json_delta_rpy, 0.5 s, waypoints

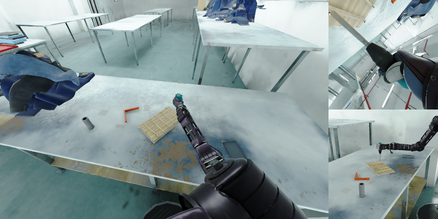R 569 -497 191, 43 -90 0, 90 43 -7, 0, tips 14 38 101, 17 44 103, 4 39 101, -9 39 100, -23 52 91. Base. Head -34 44. Camera 119 -49 693, 59 -40 -70, -56 -83 0

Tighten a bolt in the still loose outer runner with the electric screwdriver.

{"arm": {"position": {"x": -0.2, "y": -0.5, "z": 2.0}, "rotation": {"roll": 0.1, "pitch": -0.6, "yaw": 0.0}, "thumb": {"thumb_x": 4.8, "thumb_y": 19.2, "thumb_z": -9.1}, "index": {"index_x": -0.9, "index_y": -20.5, "index_z": -11.6}, "middle": {"middle_x": 0.2, "middle_y": 1.0, "middle_z": -0.2}, "ring": {"ring_x": 0.1, "ring_y": -0.5, "ring_z": -0.2}, "little": {"little_x": 0.2, "little_y": -0.3, "little_z": -0.1}}, "base": {"forward": -0.5, "left": -0.5, "turn_left": 0.0}}
